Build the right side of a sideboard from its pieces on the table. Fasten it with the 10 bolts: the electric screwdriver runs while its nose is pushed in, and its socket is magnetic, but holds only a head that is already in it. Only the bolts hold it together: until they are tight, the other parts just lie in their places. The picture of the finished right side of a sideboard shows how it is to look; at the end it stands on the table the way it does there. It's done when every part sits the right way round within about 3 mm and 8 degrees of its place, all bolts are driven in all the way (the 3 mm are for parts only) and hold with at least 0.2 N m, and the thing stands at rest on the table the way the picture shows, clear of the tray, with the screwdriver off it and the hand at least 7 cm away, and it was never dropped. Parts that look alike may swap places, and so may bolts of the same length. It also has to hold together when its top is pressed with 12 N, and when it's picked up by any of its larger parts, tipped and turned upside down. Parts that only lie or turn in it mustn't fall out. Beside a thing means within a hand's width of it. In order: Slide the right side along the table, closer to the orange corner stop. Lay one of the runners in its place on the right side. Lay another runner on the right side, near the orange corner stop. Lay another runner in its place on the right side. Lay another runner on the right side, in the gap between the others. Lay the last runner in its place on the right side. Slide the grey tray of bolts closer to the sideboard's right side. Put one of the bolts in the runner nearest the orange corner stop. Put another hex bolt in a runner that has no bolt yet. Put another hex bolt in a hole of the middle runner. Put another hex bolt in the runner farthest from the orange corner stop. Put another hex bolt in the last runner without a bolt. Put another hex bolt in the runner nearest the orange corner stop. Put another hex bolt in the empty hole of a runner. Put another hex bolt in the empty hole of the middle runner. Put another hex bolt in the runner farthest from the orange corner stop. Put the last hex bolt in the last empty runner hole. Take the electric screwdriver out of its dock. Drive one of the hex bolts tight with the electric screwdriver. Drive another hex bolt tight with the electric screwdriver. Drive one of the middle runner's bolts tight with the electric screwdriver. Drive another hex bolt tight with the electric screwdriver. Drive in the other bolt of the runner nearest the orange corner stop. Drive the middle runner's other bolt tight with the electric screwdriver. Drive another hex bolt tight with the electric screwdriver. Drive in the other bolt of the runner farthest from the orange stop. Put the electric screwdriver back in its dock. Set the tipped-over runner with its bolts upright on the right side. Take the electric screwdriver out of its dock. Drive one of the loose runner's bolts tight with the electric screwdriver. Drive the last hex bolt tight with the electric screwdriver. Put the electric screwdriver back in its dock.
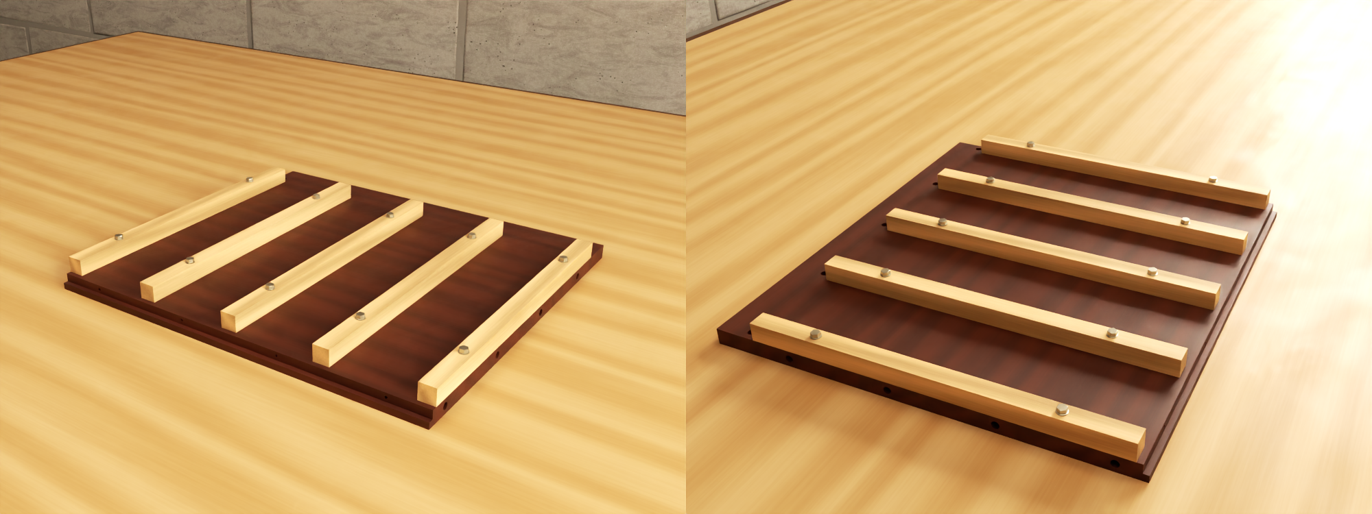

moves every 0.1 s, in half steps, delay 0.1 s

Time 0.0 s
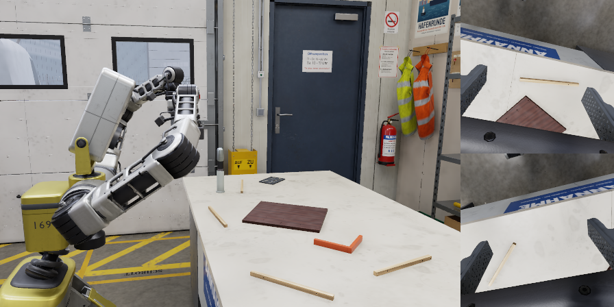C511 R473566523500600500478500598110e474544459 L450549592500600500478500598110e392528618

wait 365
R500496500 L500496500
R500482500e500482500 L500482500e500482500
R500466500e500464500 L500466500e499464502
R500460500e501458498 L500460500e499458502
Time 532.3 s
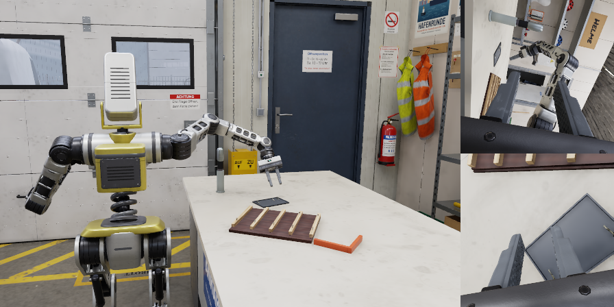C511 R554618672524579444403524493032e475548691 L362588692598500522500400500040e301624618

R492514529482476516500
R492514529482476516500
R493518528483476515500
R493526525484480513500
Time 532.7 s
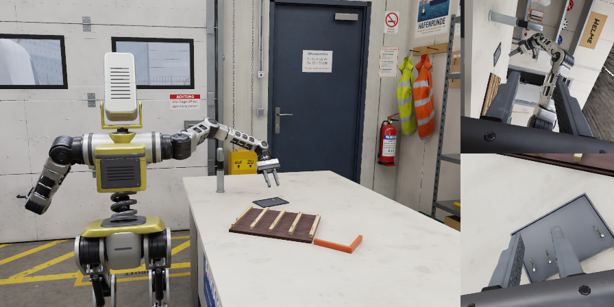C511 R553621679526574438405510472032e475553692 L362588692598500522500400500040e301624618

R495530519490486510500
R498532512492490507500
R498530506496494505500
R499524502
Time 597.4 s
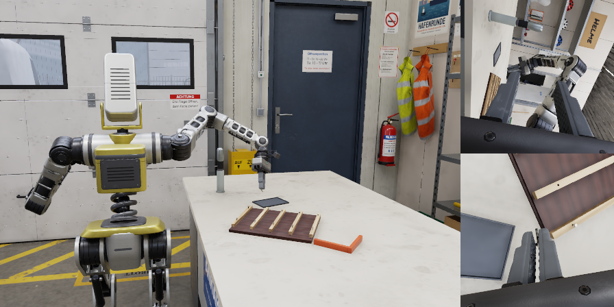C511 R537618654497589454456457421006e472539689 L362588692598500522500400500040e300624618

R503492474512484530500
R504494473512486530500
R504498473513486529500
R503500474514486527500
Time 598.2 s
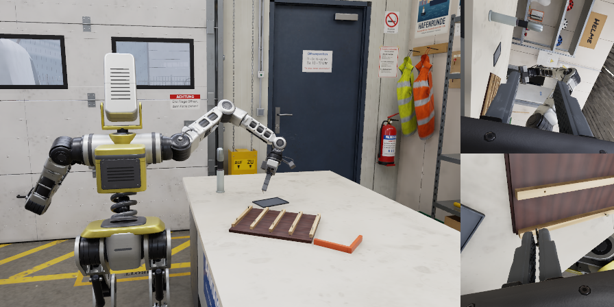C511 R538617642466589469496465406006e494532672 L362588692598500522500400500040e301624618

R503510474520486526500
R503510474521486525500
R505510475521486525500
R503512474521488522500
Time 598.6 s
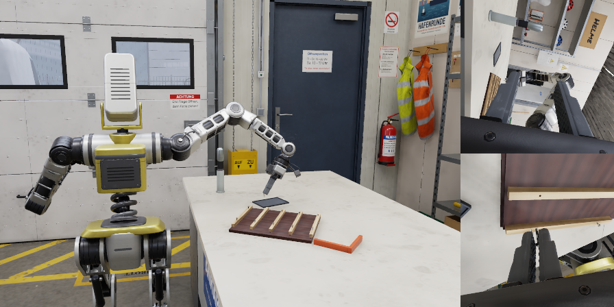C511 R539619637451585479512482402006e505534663 L362588692598500522500400500040e301624618

R502518478520490519500
R501524483516490515500
R503528487511494512500
R502528491508496506500
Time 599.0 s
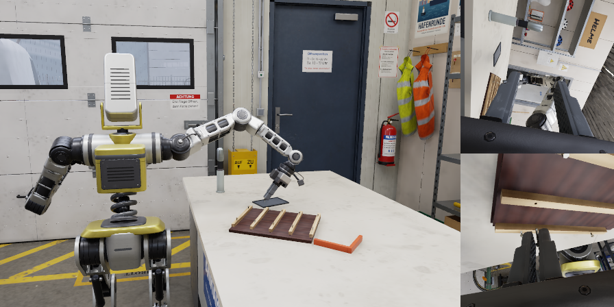C511 R539623632441579486521498402006e512539655 L362588692598500522500400500040e300624618

R498522496503498503500
R498516499
hold
hold
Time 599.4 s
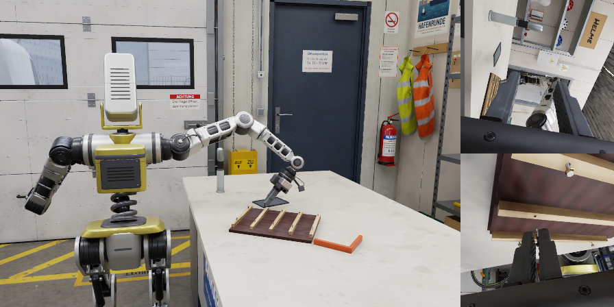C511 R539628631439579487522501402006e515543652 L362588692598500522500400500040e300624618

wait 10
R500502500
hold
hold
hold
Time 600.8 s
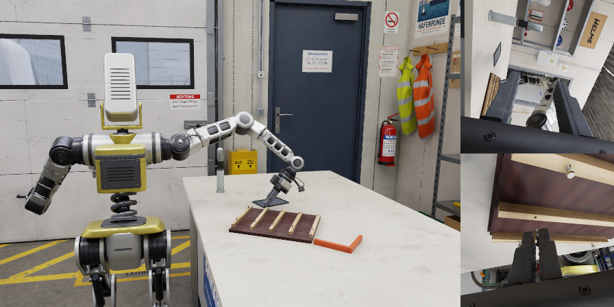C511 R539628631440579487522500402006e515543652 L362588692598500522500400500040e300624618

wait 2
R500504500
R502506501
R503508500
R501510498
R501510498
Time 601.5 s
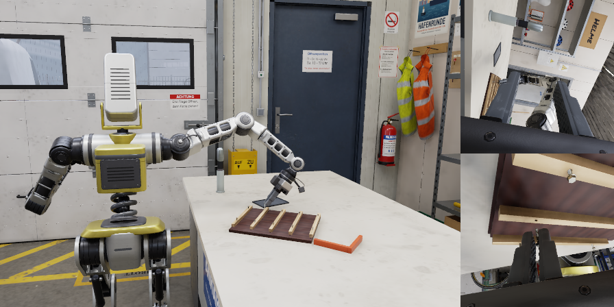C511 R540629631440579487522501402006e515544652 L362588692598500522500400500040e300624618

R500508500
R500506500
R500504500
R502504501
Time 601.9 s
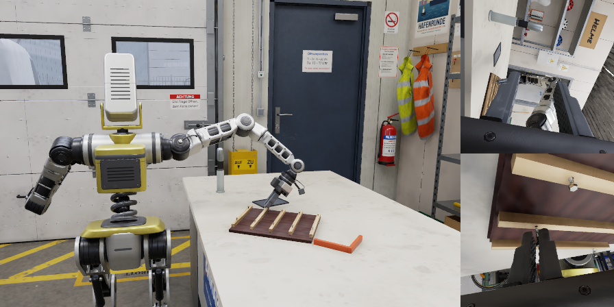C511 R540631631440579487522500402006e516545652 L362588692598500522500400500040e300624618

hold
R500502500
R498504499
hold
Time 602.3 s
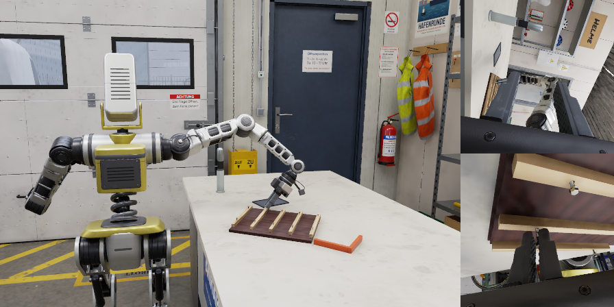C511 R540631631440579487522500402006e516546651 L362588692598500522500400500040e300624618

R500502500
R502502501
R500504500
R500502500
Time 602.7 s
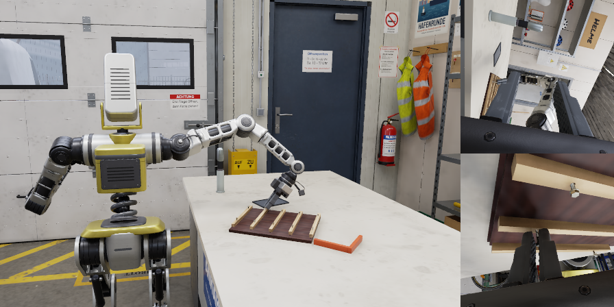C511 R540632631440579487522501402006e516546651 L362588692598500522500400500040e300624618

hold
hold
hold
hold
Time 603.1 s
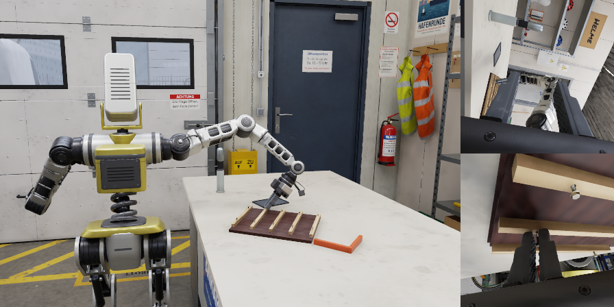C511 R540632631440579487522500402006e516546651 L362588692598500522500400500040e300624618

hold
hold
hold
hold
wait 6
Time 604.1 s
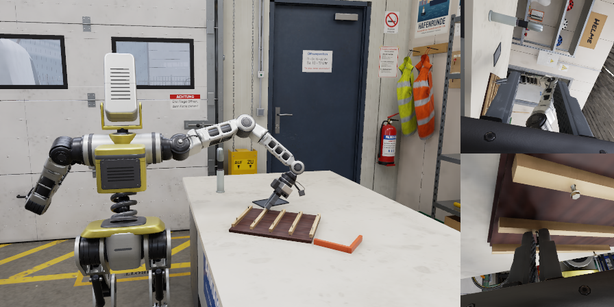C511 R540632631440579487522500402006e516546651 L362588692598500522500400500040e300624618

hold
hold
hold
hold
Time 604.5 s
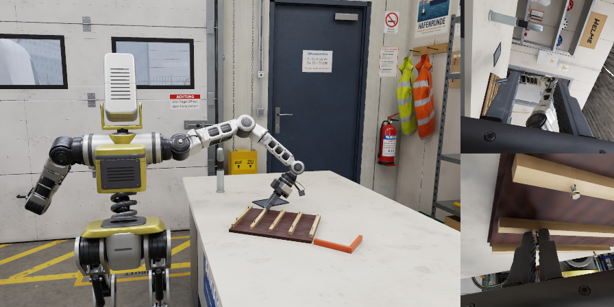C511 R540632631440579487522500402006e516546651 L362588692598500522500400500040e300624618

hold
hold
hold
hold
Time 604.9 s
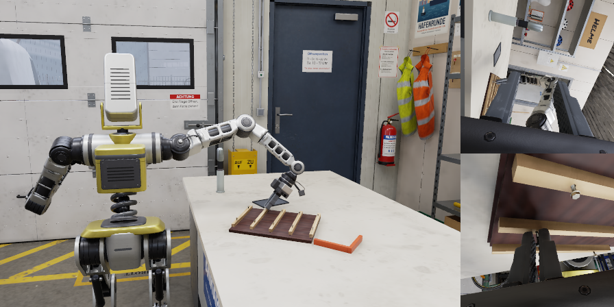C511 R540632631440579487522500402006e516546651 L362588692598500522500400500040e300624618

hold
hold
hold
hold
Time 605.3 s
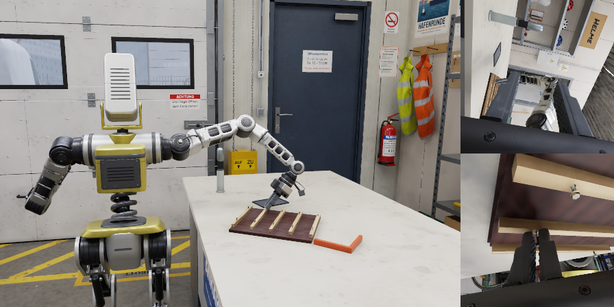C511 R540632631440579487522500402006e516546651 L362588692598500522500400500040e300624618

hold
hold
hold
hold
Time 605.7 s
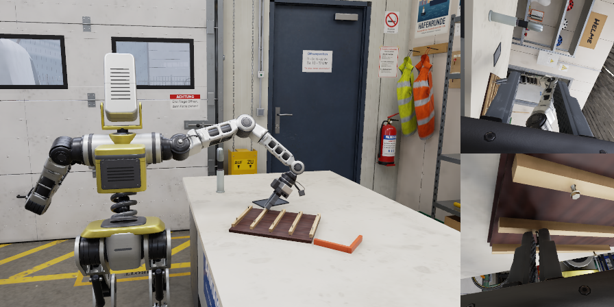C511 R540632631440579487522500402006e516546651 L362588692598500522500400500040e300624618

hold
hold
hold
hold
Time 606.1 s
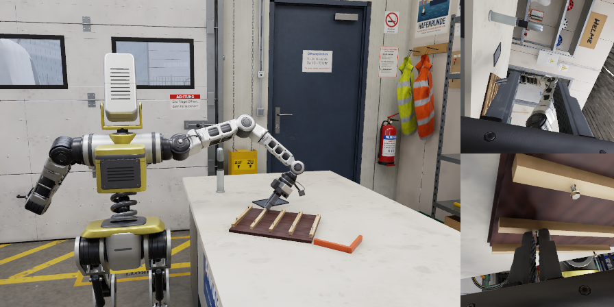C511 R540632631440579487522500402006e516546651 L362588692598500522500400500040e300624618

hold
hold
hold
hold
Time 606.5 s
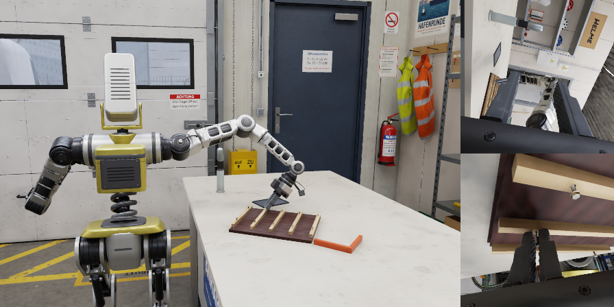C511 R540632631440579487522500402006e516546651 L362588692598500522500400500040e300624618

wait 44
R500500500500500500515
R500500500500500500507
hold
hold
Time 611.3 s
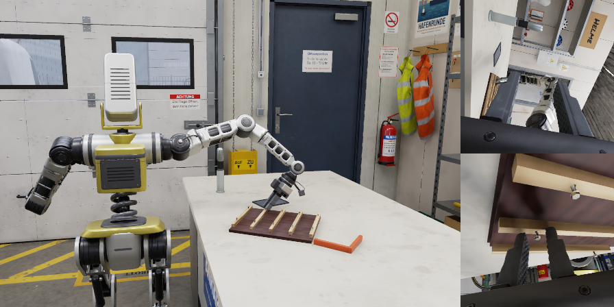C511 R540632631440579487522500402016e516546651 L362588692598500522500400500040e300624618

hold
hold
R500498500
R500494500
